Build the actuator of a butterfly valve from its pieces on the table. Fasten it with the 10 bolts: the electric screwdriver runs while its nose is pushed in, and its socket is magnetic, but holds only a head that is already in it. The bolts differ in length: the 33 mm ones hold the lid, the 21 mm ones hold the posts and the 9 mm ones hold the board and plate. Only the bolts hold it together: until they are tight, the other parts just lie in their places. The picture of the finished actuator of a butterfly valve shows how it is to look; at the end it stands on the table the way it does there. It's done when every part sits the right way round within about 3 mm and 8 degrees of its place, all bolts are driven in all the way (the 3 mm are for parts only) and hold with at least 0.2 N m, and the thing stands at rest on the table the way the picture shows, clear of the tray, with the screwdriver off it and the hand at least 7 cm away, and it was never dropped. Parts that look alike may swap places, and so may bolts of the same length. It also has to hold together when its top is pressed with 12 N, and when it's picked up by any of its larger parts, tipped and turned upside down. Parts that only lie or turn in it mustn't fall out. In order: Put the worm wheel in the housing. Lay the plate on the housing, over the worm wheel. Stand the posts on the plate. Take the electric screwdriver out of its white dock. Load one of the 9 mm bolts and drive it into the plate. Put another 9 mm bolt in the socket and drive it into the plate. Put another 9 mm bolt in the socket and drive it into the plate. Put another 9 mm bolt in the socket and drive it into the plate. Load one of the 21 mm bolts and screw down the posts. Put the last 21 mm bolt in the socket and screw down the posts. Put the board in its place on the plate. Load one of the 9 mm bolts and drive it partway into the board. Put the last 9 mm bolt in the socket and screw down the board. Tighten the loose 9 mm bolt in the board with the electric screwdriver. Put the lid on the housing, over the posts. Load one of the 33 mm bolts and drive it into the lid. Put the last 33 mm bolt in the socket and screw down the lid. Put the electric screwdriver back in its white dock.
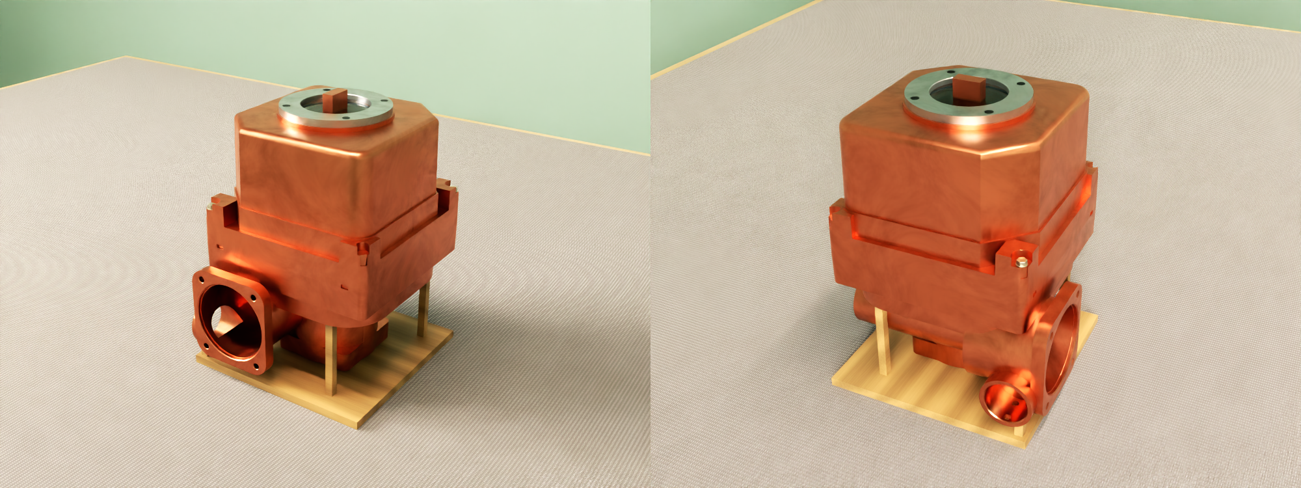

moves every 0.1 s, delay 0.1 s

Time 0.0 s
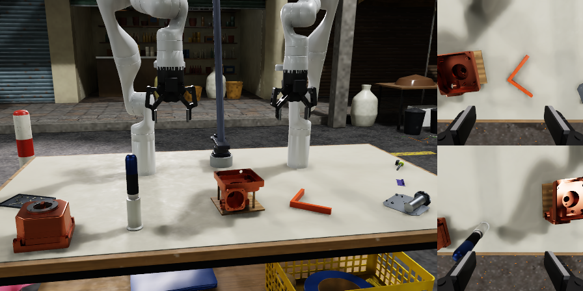C515 R463560522502600503599498516085e413468579 L558563551500600501599500517085e593463618

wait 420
L503501500500499500500
L509503501500497500500
L520506502500494500492
L532509502500490500500
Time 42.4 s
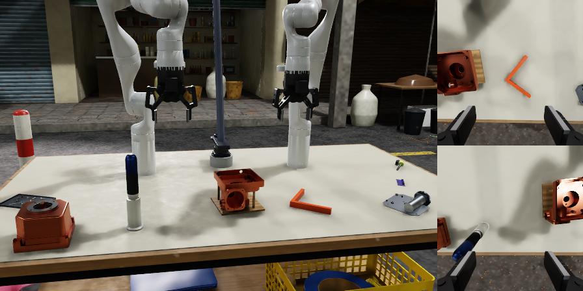C515 R463560522502600503599498516085e413468579 L562565551500600501598500521085e594462619

L543513503500486500484
L550515505500484500500
L552516505500484500493
L553515503500483500500
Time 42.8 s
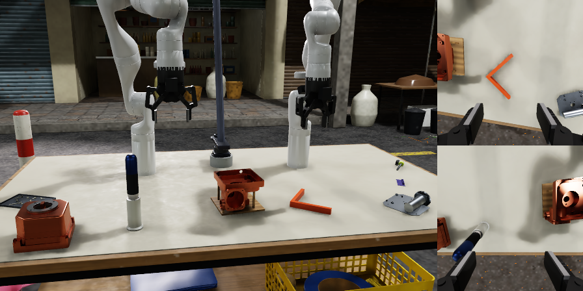C515 R463560522502600503599498516085e413468579 L579570552500600501592500539064e597462623

L553515503500483500493
L552515504500483500500
L552515504500484500493
L553515504500484500500
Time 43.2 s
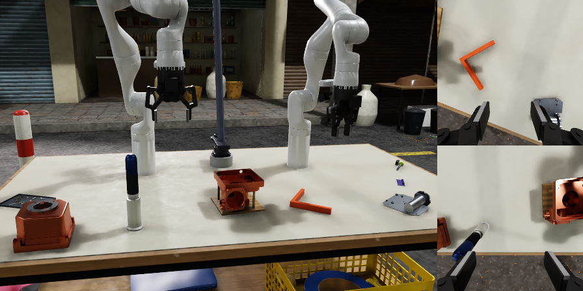C515 R463560522502600503599498516085e413468579 L605577554499600501578500563047e602462624

L553515504500483499493
L553515504500483499500
L553515504499484500497
L553516504499484500500
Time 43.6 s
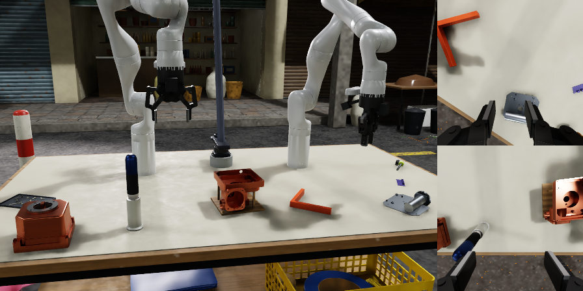C515 R463560522502600503599498516085e413468579 L627584555499600501560500580037e610465621

L552515503500483499500
L552514504500483499500
L552514505500484499500
L552515505500484500500
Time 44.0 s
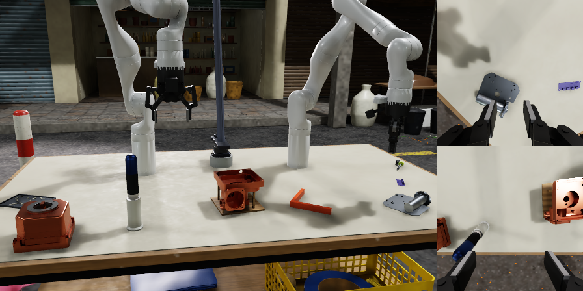C515 R463560522502600503599498516085e413468579 L647589557499600500541500591036e617468618

L552515504500483500500
L552514504500483499500
L551514503500484499500
L551516504500484500500
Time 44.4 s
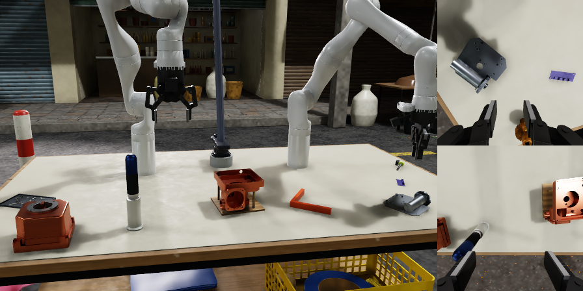C515 R463560522502600503599498516085e413468579 L669595558499600501518500598036e628474613

L552517505499483500500
L552517504499483499500
L550516504500484499500e525524488
L546515503500486499500
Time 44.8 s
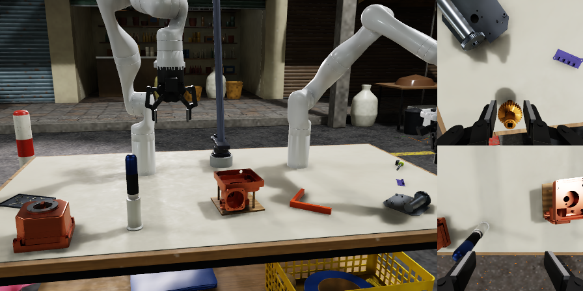C515 R463560522502600503599498516085e413468579 L694603561499600500490500600036e643486607

L537512502500488499500
L526507501500492499500
L514504500500496500500
hold
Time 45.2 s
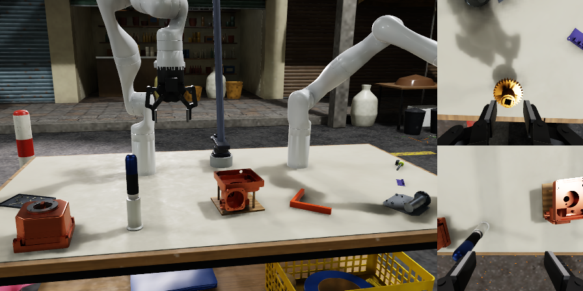C515 R463560522502600503599498516085e413468579 L705607561499600500478499598036e650493605

hold
hold
hold
hold
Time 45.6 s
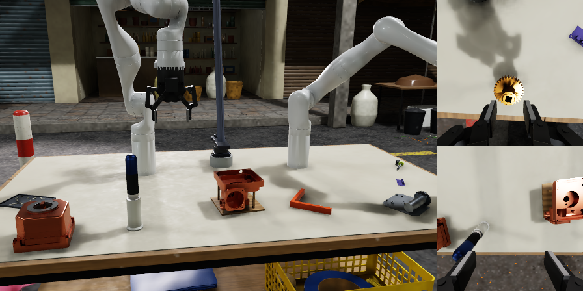C515 R463560522502600503599498516085e413468579 L706607561499600500478500597036e650493605

hold
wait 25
L500504499
L500509499
L499515499499500500500
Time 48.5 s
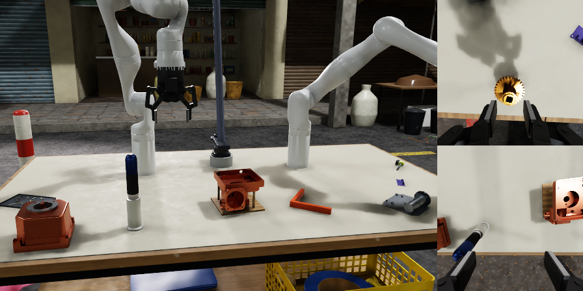C515 R463560522502600503599498516085e413468579 L706609561499600500478500597036e651494604

L500516499
L500514499
L500511500
L500506499500500499500
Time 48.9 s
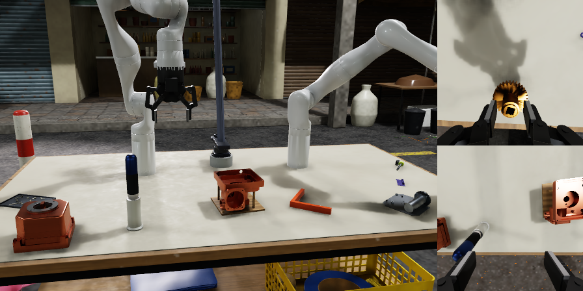C515 R463560522502600503599498516085e413468579 L705614561499600499478500597036e652496604

hold
hold
hold
L500499500500500500476
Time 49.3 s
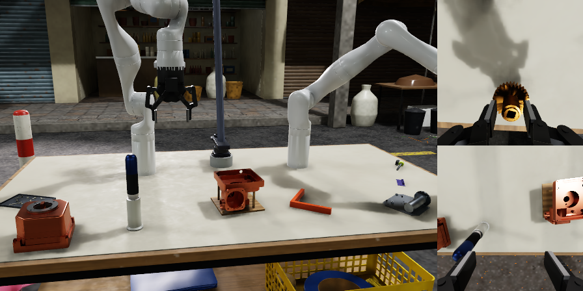C515 R463560522502600503599498516085e413468579 L706615560500600499478501597036e652496603

L500500500
hold
hold
hold
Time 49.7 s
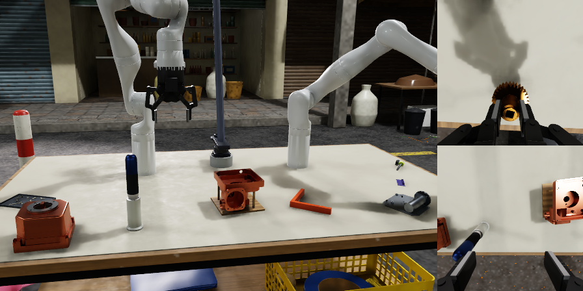C515 R463560522502600503599498516085e413468579 L706615560500600499478501597023e652496603

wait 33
L500500500
L500496500
L500489500
L493479498499499501500
L484468496498499501500
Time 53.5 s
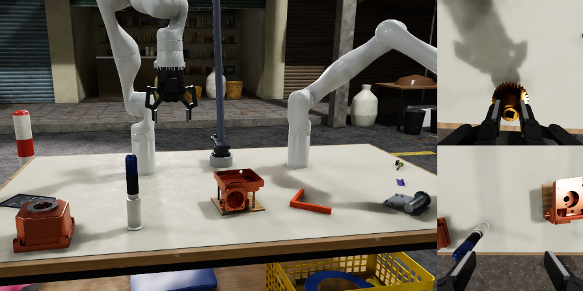C515 R463560522502600503599498516085e413468579 L705613561500600500477500597023e651494604

L468473493497499501500
L455483491495499500500
L448490489494499500500
L448490489494498501500
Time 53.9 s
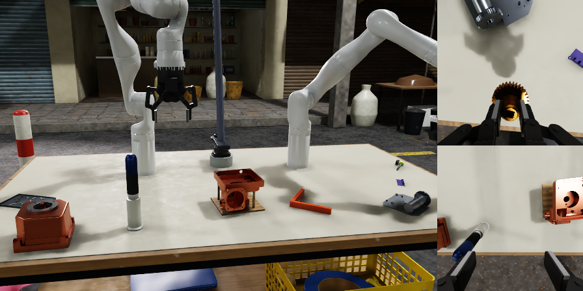C515 R463560522502600503599498516085e413468579 L693604558499600495476505597023e643485608

L448490489495498501500
L447492489495499501500
L447490488494499501500e469481508
L448489488494498501500
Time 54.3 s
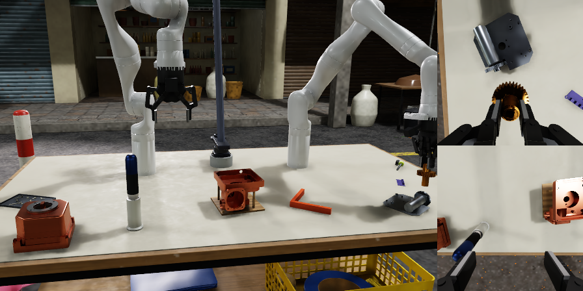C515 R463560522502600503599498516085e413468579 L668601553498599486474514595023e627473613

L447490488494498501500
L447491489494499501500
L448491489494499501500
L447491489494499501500
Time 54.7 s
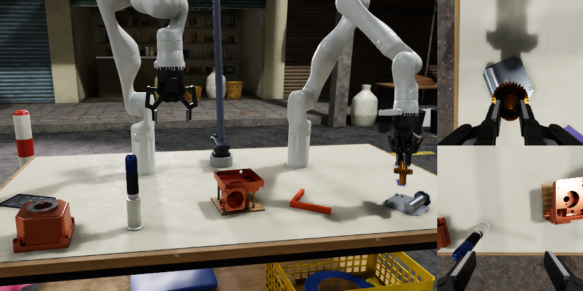C515 R463560522502600503599498516085e413468579 L648598549498597478471521593023e618469616

L447491489494498501500
L447490489494498501500
L448490489494499501500
L449489489494499502500
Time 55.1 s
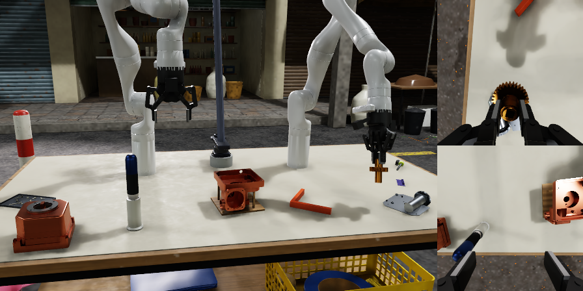C515 R463560522502600503599498516085e413468579 L625594544498595469468528591023e607464621

L448490489495499502500
L448490490494499501500
L448491490494499501500
L450490490494499501500
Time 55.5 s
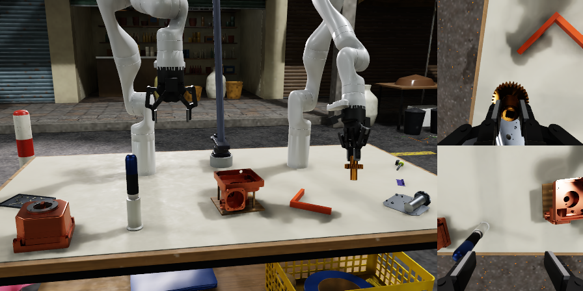C515 R463560522502600503599498516085e413468579 L603591540496592462466535588023e598462624

L452491490495499501500
L455492491495499501500
L458493491495499501500
L460493492495499501500
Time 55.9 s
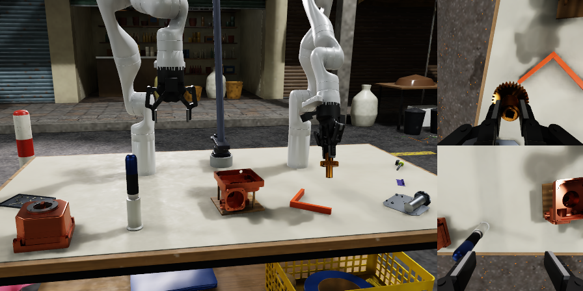C515 R463560522502600503599498516085e413468579 L581587535496589454464541584023e587460626

L461492493495499501500
L461492494495499501500
L461493493495499501500
L461493492495499501500
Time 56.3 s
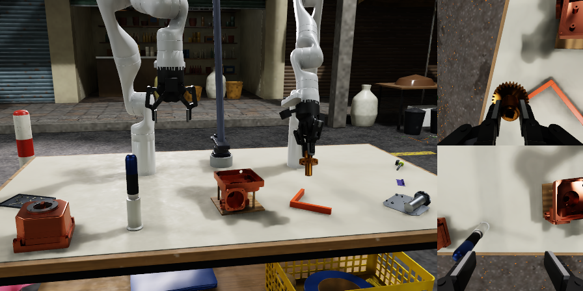C515 R463560522502600503599498516085e413468579 L564585532495585448462546580023e577461626

L460493491495499501500
L457492490495499501500e465504503
L455492490495499501500
L452490490494499501500
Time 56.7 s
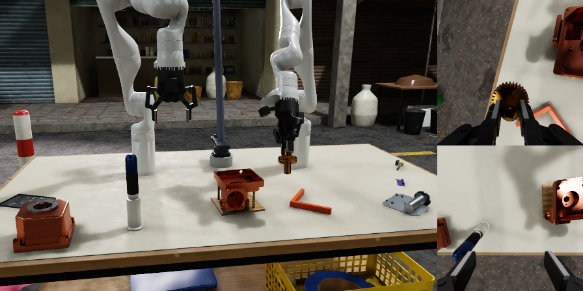C515 R463560522502600503599498516085e413468579 L547582529495582443459550576023e564462627

L450490490494499501500
L453491491494499501500
L460492492495499501500
L472493494496500501500
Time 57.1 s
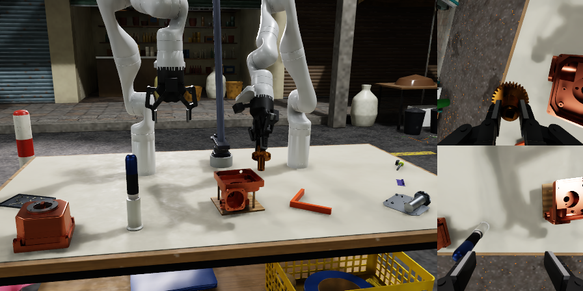C515 R463560522502600503599498516085e413468579 L527579525495577437457555571023e549466631

L482495496497500501500
hold
hold
L501498500
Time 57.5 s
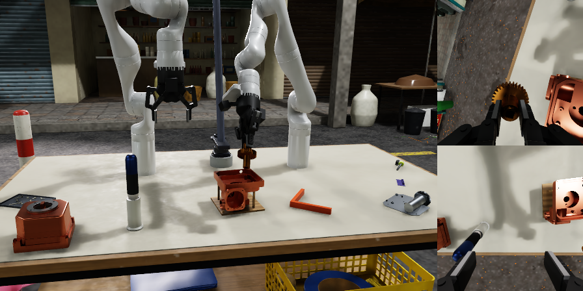C515 R463560522502600503599498516085e413468579 L520577524494575435456557570023e546467632

hold
hold
hold
L500499500
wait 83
L500499501500499501500
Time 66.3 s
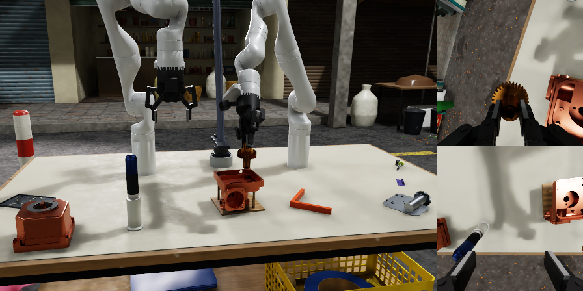C515 R463560522502600503599498516085e413468579 L520577524494575435456557570023e546467632

L499500501501497502500
L499500503503494504500
L499501504505491506500
L499502506506488508500
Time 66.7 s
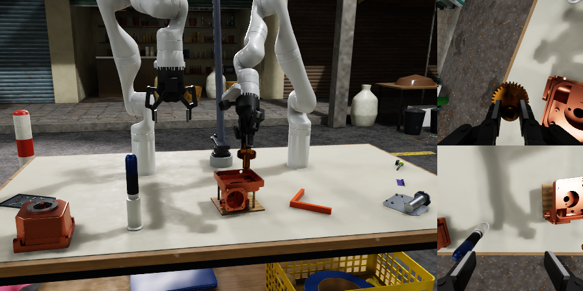C515 R463560522502600503599498516085e413468579 L520578525495577437450553569023e546467631

L498502507508487509500
L497503508508486510500
L498502508508485510500
L498503508508485509500
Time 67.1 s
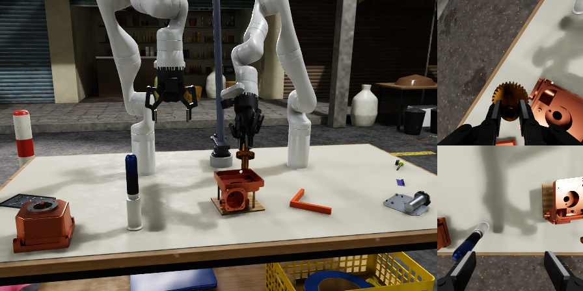C515 R463560522502600503599498516085e413468579 L519579528496584445430537562023e548467629

L497503507508485508500
L498503507508484507500
L499503508508484507500e493503497
L499503508507484507500
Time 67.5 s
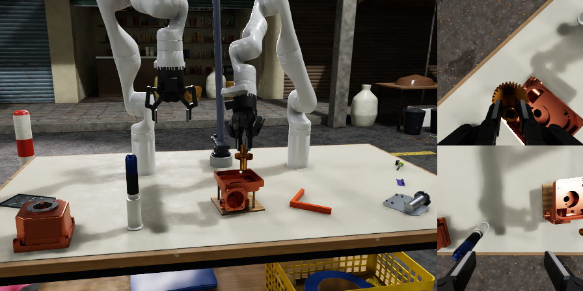C515 R463560522502600503599498516085e413468579 L518581531498590457413519545023e547468626

L499504508507484507500
L498502507507483506500
L499502507508483505500
L497502508508483505500
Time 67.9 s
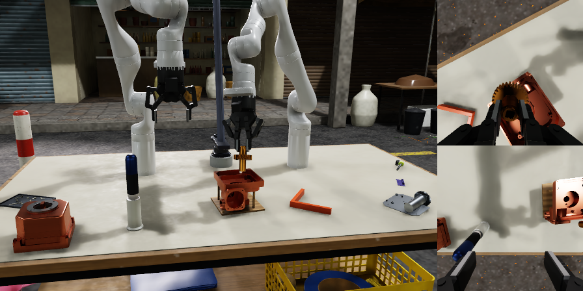C515 R463560522502600503599498516085e413468579 L517582535499594467403507523023e544470624

L498503508508483505500
L499503508508483504500
L499503507508483503500
L498502508507483503500
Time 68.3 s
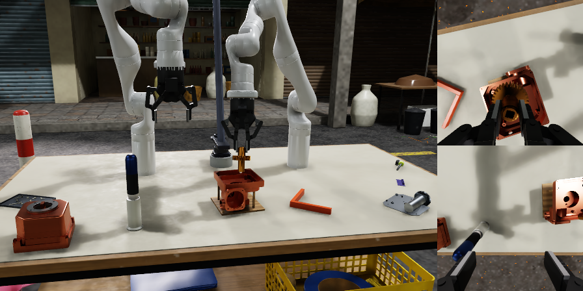C515 R463560522502600503599498516085e413468579 L516584538500598478400500498023e541472620

L498502507507482502500
L498503507507482502500
L498503508508482502500
L499503508508482501500
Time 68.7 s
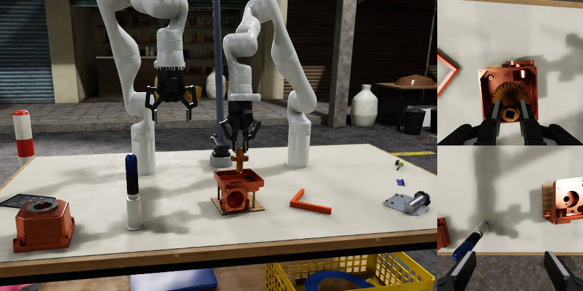C515 R463560522502600503599498516085e413468579 L515585541501599489404498471023e537475617

L499503507507483500500
L498509507506485500500
L499518505505487500500
L500525503504492500500
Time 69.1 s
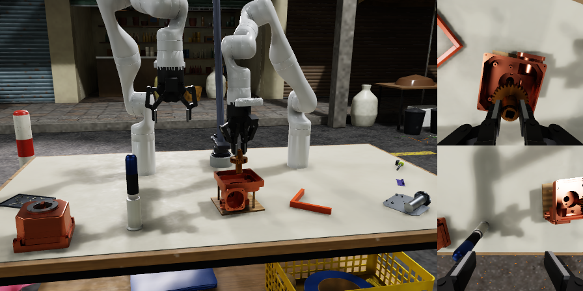C515 R463560522502600503599498516085e413468579 L514589544503600499413502450023e533479613

L501528501502497501500e489512490
L501525500
L501520501
L500510500
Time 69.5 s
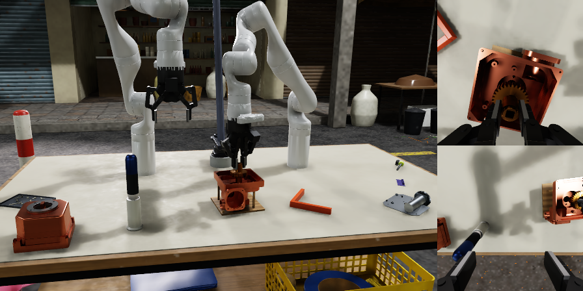C515 R463560522502600503599498516085e413468579 L515600544502600501415502448023e529483610

L500503500
hold
hold
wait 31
L499501500501500500500
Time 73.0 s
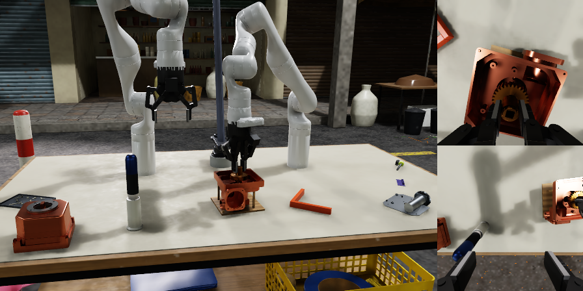C515 R463560522502600503599498516085e413468579 L515602544502600501415502448023e529483609

L498504500
L498503500
hold
hold
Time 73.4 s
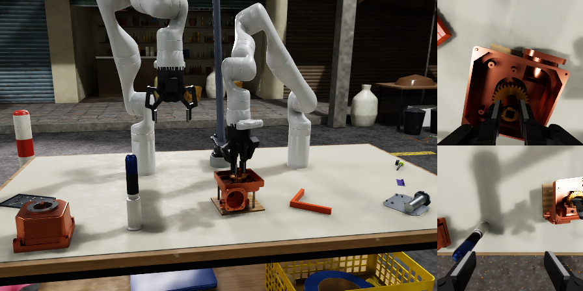C515 R463560522502600503599498516085e413468579 L514603544502600502415502448023e528484608

hold
L500499500
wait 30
L500499500
L500502500
L500504500
L500505500
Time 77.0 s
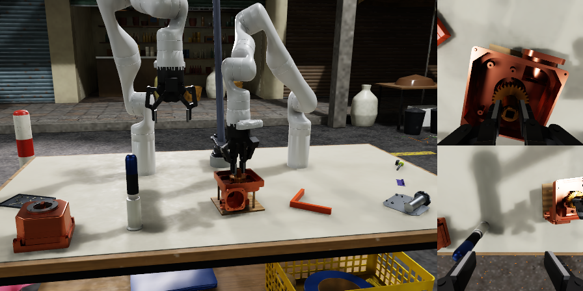C515 R463560522502600503599498516085e413468579 L514604544502600501415502448023e528484608

L501504500
L501505500
L501505500
L501505500
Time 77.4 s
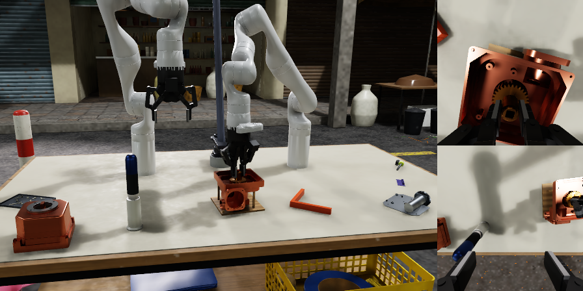C515 R463560522502600503599498516085e413468579 L514606544502600501415502448023e528486607

L501505500
L500505500
L500505500
L500505500
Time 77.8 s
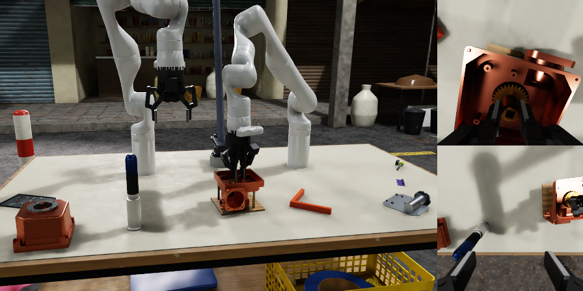C515 R463560522502600503599498516085e413468579 L514609544501600502415502448023e527486606

L500505500
L500505500
L500505500500500499500
L500504500
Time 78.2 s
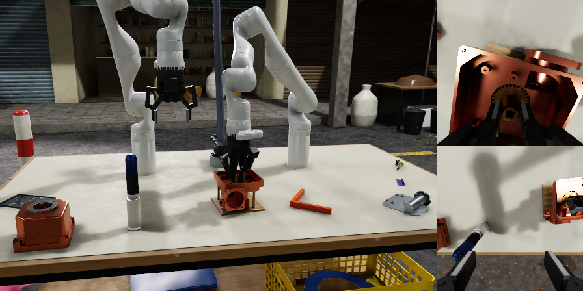C515 R463560522502600503599498516085e413468579 L514612544502600501415502448023e526488605

L500505501
L500505501
L500504501
hold
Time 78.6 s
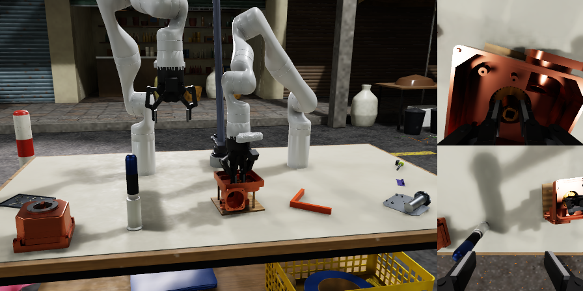C515 R463560522502600503599498516085e413468579 L514613544502600501415502448023e526488605

L500499500
hold
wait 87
L500500500500500500514
L500500501500500500510
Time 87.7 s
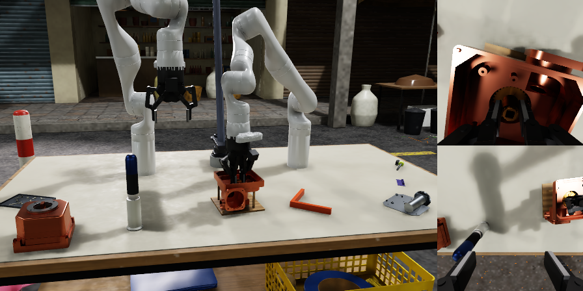C515 R463560522502600503599498516085e413468579 L514613544502600501415502448023e526488605

hold
hold
L500501500
hold
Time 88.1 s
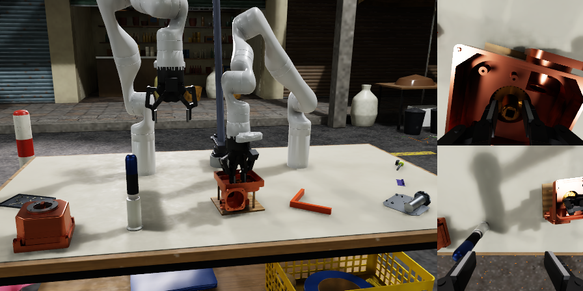C515 R463560522502600503599498516085e413468579 L514613544502600501415502448033e526488605

hold
L500495500
L500489499
L500478499
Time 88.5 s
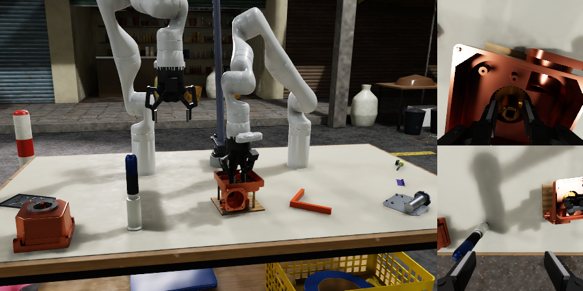C515 R463560522502600503599498516085e413468579 L514613544502600501415503448033e526488605

L500470500
L504465499500502500500
L513467499501504500504
L529480497501507500500
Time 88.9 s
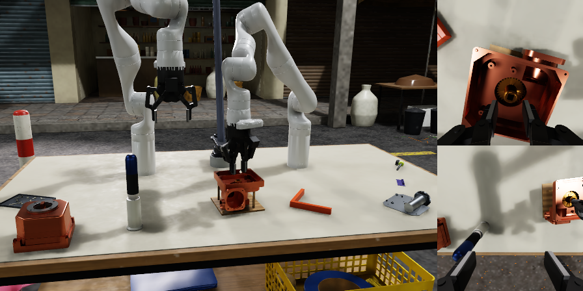C515 R463560522502600503599498516085e413468579 L515601544502600501414502449033e530483609

L544496496501512500500
L553508497501515500500
L554508496501515500500e524493489
L554507496501515500500
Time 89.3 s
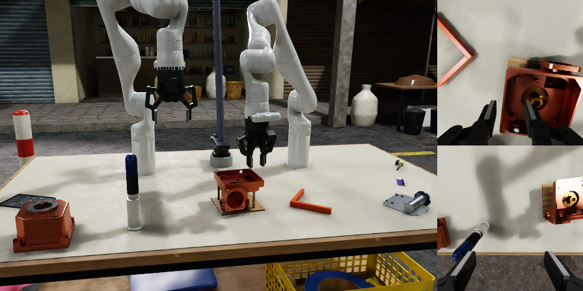C515 R463560522502600503599498516085e413468579 L534598542502600502406502466037e542477606

L555509496501515500500
L554509497501516500504
L554509497501516500500
L555509497501515500500
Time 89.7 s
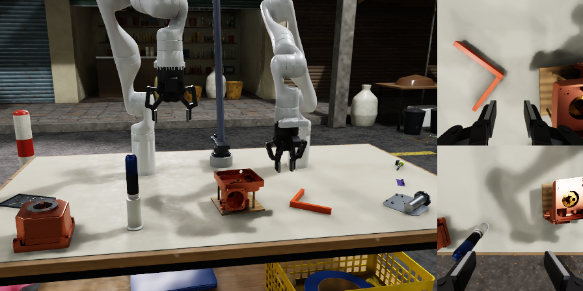C515 R463560522502600503599498516085e413468579 L557602541503600503401503489037e554476600

L554508496501515500503
L552508497501515500500e525501486
L553508497501515500500
L552508498501515500500
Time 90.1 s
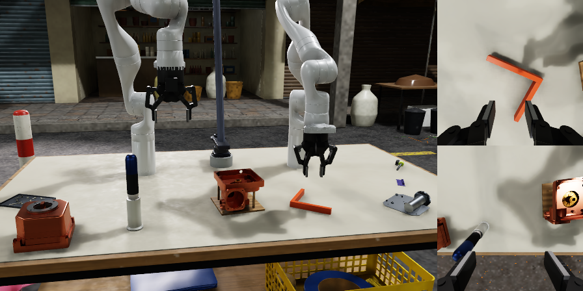C515 R463560522502600503599498516085e413468579 L577605539503600504400503509041e563476595

L551508497500515500500
L552508497501515501500
L554507496501515501500
L555507497501515500500e532508487
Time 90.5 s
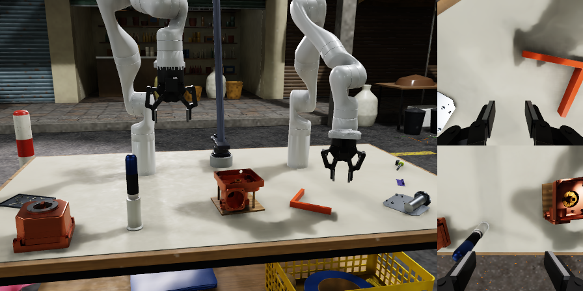C515 R463560522502600503599498516085e413468579 L600608538504600504405502531041e576477589

L554508498501515500500
L554509498501515501500
L554510498501515501500
L553509497501516500500
